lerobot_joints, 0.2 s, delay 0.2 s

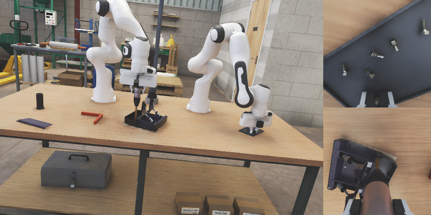R joints 37 8 -4 129 0 44 34, 511 -69 209, 1 0 -100, -1 -100 0, 37. L joints -7 30 -24 138 41 18 -53, 434 644 16, 0 0 -100, -24 97 0, 6. Camera 1781 46 527, -95 2 -30, -1 99 10
{"right_j1.pos": 36.7, "right_j2.pos": 7.6, "right_j3.pos": -3.8, "right_j4.pos": 128.8, "right_j5.pos": 0.4, "right_j6.pos": 43.5, "right_j7.pos": 33.5, "right_grip.pos": 46, "left_j1.pos": -6.8, "left_j2.pos": 30.3, "left_j3.pos": -23.7, "left_j4.pos": 138.0, "left_j5.pos": 40.8, "left_j6.pos": 18.1, "left_j7.pos": -52.7, "left_grip.pos": 8}

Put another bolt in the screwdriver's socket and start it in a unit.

{"right_j1.pos": 36.7, "right_j2.pos": 7.8, "right_j3.pos": -3.8, "right_j4.pos": 129.0, "right_j5.pos": 0.3, "right_j6.pos": 43.1, "right_j7.pos": 33.6, "right_grip.pos": 34, "left_j1.pos": -6.8, "left_j2.pos": 30.5, "left_j3.pos": -23.7, "left_j4.pos": 137.9, "left_j5.pos": 40.8, "left_j6.pos": 18.1, "left_j7.pos": -52.8, "left_grip.pos": 5}
